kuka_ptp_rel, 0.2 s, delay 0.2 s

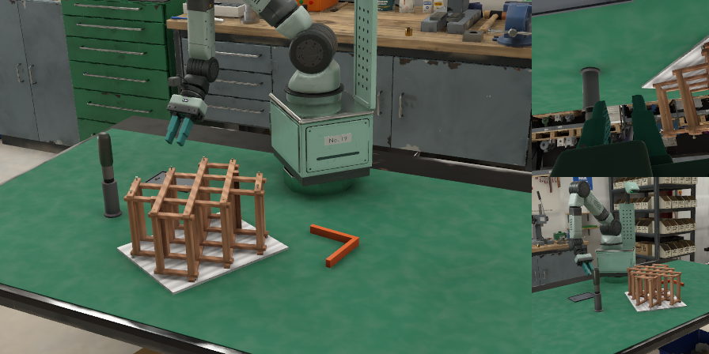R joints 31 41 -2 137 100 47 1, 380 -95 153, 51 49 -70, -72 69 -4, 25. Camera 739 1894 896, -27 -88 -40, -95 31 -3

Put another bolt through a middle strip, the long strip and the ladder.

PTP_REL {A1 0.59, A2 4.19, A3 0.24, A4 1.89, A5 10.02, A6 5.58, A7 -5.48}
